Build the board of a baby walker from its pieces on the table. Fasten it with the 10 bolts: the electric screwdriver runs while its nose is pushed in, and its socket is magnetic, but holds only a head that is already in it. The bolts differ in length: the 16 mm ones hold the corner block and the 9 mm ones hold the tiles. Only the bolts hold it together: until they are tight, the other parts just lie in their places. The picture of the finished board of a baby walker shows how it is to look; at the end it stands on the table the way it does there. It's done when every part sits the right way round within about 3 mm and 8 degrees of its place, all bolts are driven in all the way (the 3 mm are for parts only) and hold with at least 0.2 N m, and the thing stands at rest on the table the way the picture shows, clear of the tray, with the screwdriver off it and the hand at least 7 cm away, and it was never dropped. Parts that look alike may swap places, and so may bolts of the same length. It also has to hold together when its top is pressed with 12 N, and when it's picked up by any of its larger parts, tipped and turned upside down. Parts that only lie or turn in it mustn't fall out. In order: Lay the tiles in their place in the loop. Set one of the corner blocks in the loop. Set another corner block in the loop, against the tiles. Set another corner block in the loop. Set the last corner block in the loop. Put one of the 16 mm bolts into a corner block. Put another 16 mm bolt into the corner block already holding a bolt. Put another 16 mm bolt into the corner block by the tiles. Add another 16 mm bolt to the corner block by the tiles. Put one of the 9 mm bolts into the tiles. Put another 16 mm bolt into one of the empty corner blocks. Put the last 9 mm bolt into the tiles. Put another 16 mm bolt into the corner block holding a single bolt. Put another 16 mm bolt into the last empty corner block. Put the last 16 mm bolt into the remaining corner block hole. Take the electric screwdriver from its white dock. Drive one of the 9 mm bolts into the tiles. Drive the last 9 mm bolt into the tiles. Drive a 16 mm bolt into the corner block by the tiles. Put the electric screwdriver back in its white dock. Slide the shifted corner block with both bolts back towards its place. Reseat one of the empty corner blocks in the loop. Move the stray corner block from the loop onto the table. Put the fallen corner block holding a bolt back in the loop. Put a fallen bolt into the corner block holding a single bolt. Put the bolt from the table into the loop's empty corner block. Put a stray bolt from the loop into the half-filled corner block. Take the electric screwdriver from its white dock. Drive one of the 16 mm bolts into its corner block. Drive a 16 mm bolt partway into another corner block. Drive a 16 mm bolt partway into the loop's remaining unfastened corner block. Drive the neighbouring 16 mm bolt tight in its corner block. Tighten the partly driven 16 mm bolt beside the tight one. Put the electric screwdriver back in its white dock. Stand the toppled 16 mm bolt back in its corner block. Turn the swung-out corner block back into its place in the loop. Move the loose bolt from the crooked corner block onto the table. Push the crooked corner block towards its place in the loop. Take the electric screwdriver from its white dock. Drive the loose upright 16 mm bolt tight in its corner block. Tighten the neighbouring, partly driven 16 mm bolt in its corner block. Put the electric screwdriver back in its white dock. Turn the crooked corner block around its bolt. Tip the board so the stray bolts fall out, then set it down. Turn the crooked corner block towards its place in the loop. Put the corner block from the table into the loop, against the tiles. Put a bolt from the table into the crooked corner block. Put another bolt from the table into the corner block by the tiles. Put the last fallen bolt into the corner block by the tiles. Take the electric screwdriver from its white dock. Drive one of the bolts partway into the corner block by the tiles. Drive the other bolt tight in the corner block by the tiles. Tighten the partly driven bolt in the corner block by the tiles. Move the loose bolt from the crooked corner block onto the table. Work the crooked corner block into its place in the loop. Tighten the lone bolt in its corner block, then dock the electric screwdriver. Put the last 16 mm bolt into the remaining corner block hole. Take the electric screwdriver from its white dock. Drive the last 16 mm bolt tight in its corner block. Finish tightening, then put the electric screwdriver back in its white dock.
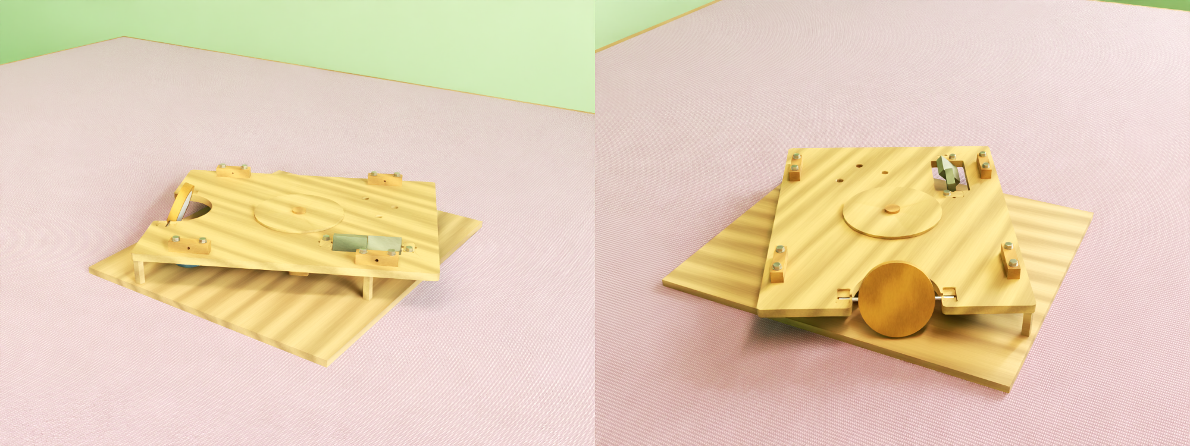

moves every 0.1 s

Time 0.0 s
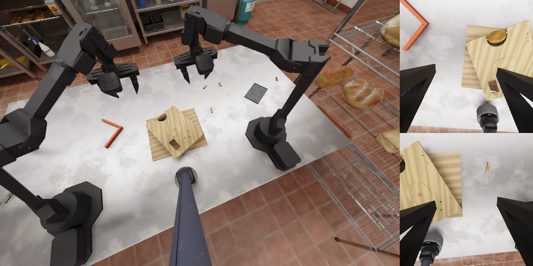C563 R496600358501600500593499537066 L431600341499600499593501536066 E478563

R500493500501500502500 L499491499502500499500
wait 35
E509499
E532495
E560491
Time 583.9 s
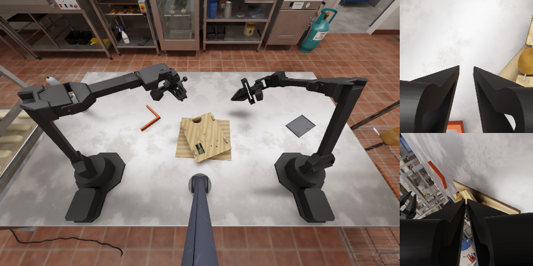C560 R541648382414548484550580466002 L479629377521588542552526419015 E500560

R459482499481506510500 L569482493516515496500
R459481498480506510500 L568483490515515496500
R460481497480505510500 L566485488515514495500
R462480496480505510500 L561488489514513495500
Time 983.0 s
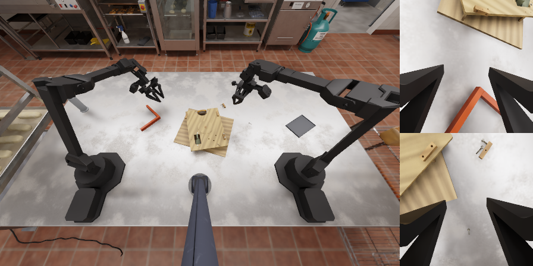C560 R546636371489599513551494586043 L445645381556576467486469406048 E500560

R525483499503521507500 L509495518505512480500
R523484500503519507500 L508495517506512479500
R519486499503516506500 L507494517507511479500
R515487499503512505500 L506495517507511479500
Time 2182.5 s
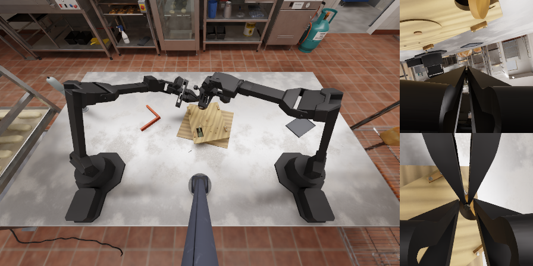C560 R496636373468586540524467591015 L498639375593533486524472593002 E500560

R497458496
R497460497
R498465499
hold
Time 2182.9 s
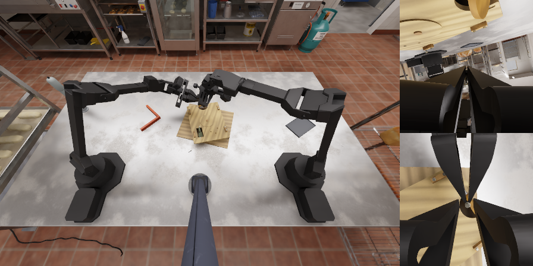C560 R496632372468586540524467591015 L498639375593533486524472593002 E500560

hold
hold
hold
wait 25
R497479503
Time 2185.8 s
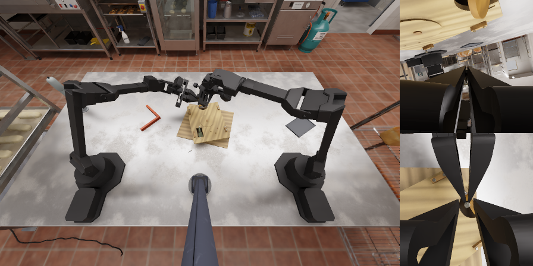C560 R496631372468586540524467591015 L498639375593533486524472593002 E500560

R495487506
R496494507
R500501506
R503506504
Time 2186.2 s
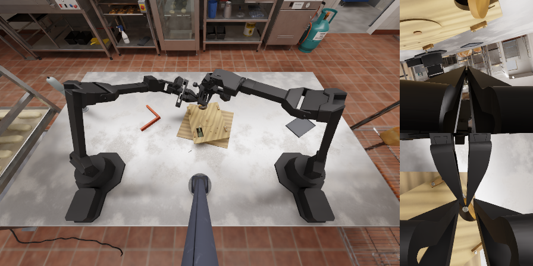C560 R495631373466584541524466591015 L498639375593533486524472593002 E500560

R503506502
R499498502
R497491503
R496489504
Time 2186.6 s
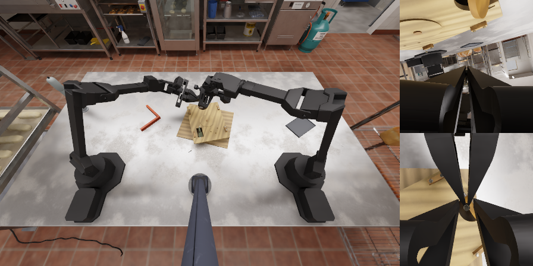C560 R495635373466585541525466591015 L498639375593533486524472593002 E500560

R496489505
R496489505501500502500
R497490504501500502485
hold
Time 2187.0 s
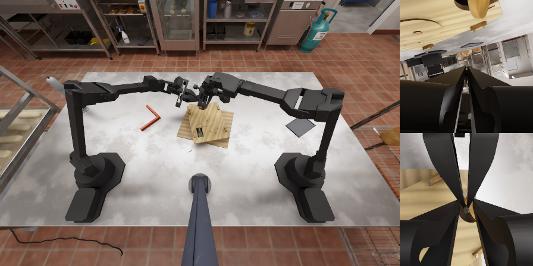C560 R495635374466585541524466591009 L498639375593533486524472593002 E500560

hold
hold
hold
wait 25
L501488502502500498514
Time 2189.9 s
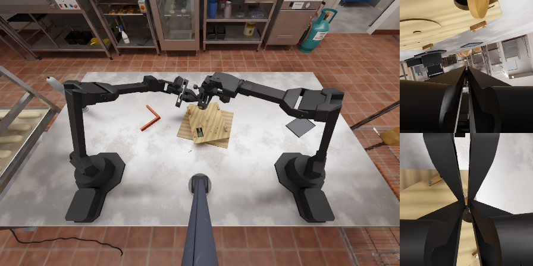C560 R495635374466585541524466591006 L498639375593533486524472593002 E500560

R498487502 L501487502502500498509
R498484502502500503500 L501485501
hold
R498483502
L496481501503500498500
R498483501 L490477502504501498500
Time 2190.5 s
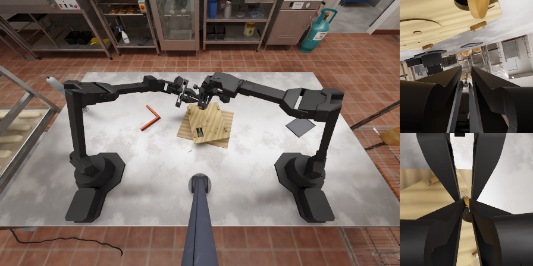C560 R495635374466585541524466591006 L498639375593533486524472593011 E500560

R500479498 L481474500507503499500
R501474494 L474472499511505500500
R501473484499500503500 L473475495516508503500
R498474473497499503500 L477480491519510505500
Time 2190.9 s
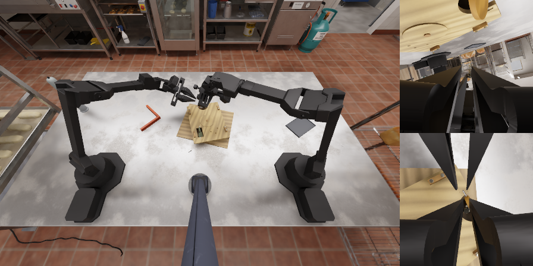C560 R495634373467585540524467591006 L492637375592537484529467590011 E500560

R493486460493498501500 L482484487521512506500
R488502450490496499500 L486486485521513506500
R486508443488496497500 L486487486521514506500
R486508440487496497500 L486488486521514506519
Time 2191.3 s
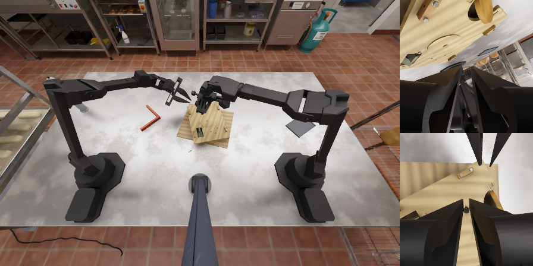C560 R493636359468590530521476595006 L486638371585548480544453577011 E500560

R488509440486496497500 L486488487521514506500
R490512441487496496500 L485488488521514506500
R493516445487496496500 L484488489521514507500
R494518449489496496500 L482488490521515507500
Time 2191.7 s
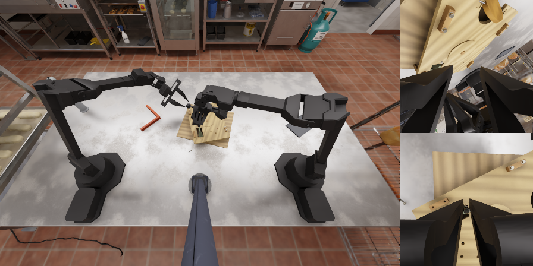C560 R489641341471595515516489598006 L481639368577560479559444558030 E500560

R495519459491497497500 L482488491521515507500
R496518472494498498500 L481488493520515507500
R498515484 L481488494520515507500
R498511494 L481488495520515507500
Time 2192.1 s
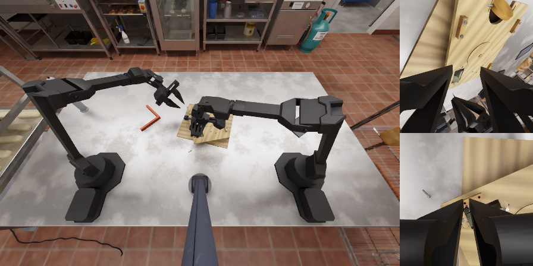C560 R488648330475597506512496599006 L475640366567571480573441536030 E500560

R498505499 L480488496520516507500
R498501500 L480487497519516508500
L479487498519516508500
L479487498519515508500
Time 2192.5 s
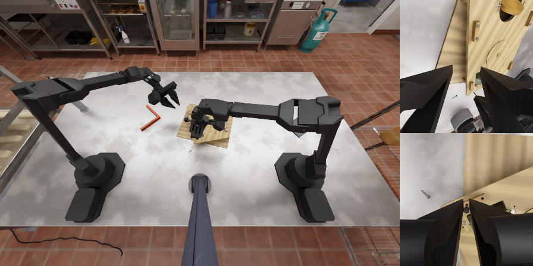C560 R488650329475597506512497599006 L468640365556581484583445512030 E500560

L478486499519516508500
L478486500519516508500
L477485502519516509500
L477485503518515509500
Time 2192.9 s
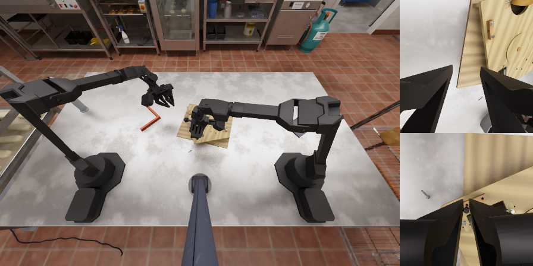C560 R488650329475597506512497599006 L461640365545589490588454487030 E500560

L477484503518515509500
L477484504517516509500
L476483505517516510500
L475482506517516510500
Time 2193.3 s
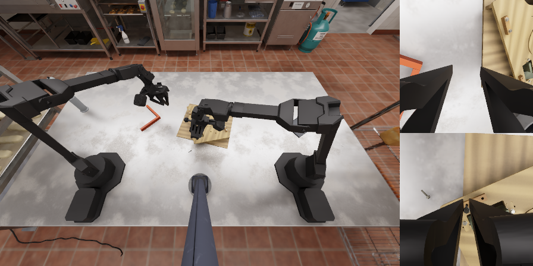C560 R488650329475597506512497599006 L453639366533594499588469466030 E500560

L474481506517516511500
L475480506517516511500
L477480506516515511500
L480480506514513510500
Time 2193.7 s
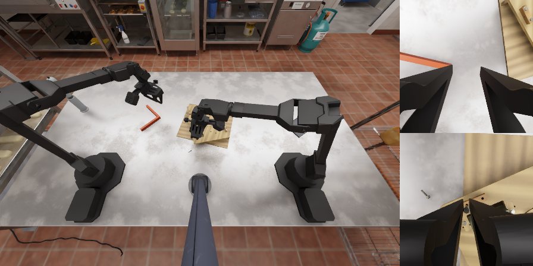C560 R488650329475597506512497599006 L445636368521597509584487447030 E500560

L483482505512510507500
L487484503509508505500
L492486501
L496487501
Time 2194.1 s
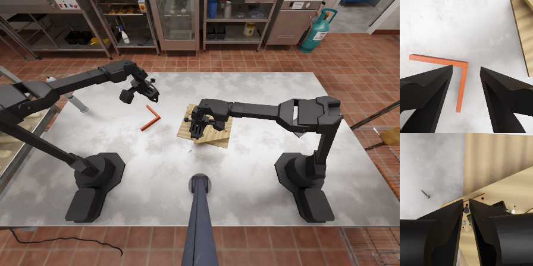C560 R488650329475597506512497599006 L440634370514598516579499438030 E500560

hold
L499489500503501499500
hold
hold
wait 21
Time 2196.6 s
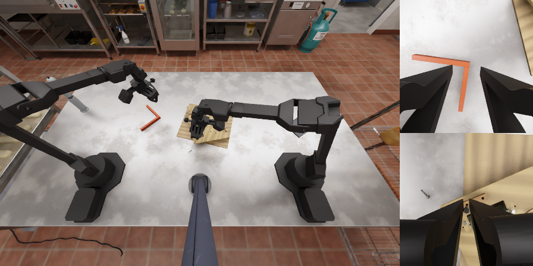C560 R488650329475597506512497599006 L440634370513598516578500438030 E500560

hold
hold
hold
hold
hold
hold
hold
hold
hold
R498495500
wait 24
R498495500
R499497501
R500498502
R500499502
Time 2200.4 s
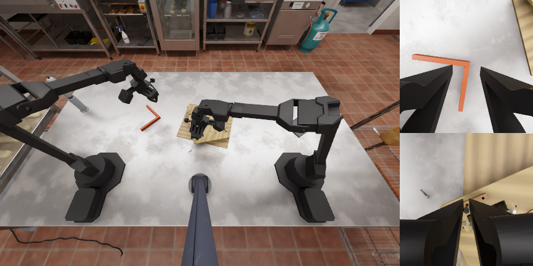C560 R488651329475597506512497599006 L440634370513598516578500438030 E500560

R500499502
R500499502
R500499501
R499499501
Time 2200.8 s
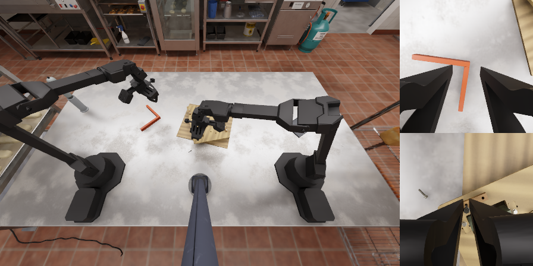C560 R489652329475597506512497599006 L440634370513598516578500438030 E500560

R499499501
R499500501
R499500501
hold
